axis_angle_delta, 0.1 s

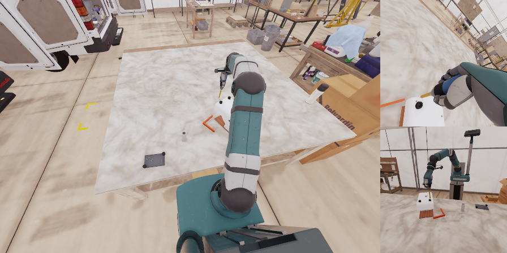R 749 -201 353, -9 -1 -100, 97 -25 -8, 28, tips 15 26 124, 24 68 125, 6 69 125. Base. Camera 13 161 903, 59 -10 -80, -17 -99 0

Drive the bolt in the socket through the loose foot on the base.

position: 1.0 -4.9 0.2; rotation: -0.05 -0.27 -0.96 3.6; gripper: 1.3; thumb: 0.3 2.8 -1.0; index: -0.2 -1.5 -0.4; middle: 0.0 -1.2 -0.5
base: 0.0 0.0 0.0
